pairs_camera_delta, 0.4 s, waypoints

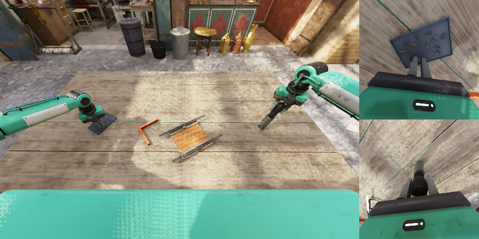R 499 -51 642, 0 61 79, 86 40 -31, 38. L -471 30 750, 0 61 79, 85 -41 32, 10. Base. Head 0 52. Camera 640, 0 -61 -79

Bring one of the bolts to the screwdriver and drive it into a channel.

R: position x=+0 y=+0 z=+0 rotation rx=+0.0 ry=+0.1 rz=-0.1 grip=-10 | L: position x=-1 y=+6 z=+13 rotation rx=+0.0 ry=-0.5 rz=-0.5 | base forward=+0 left=+0 turn_left=+0.0 | head pan=+0.1 tilt=+0.0
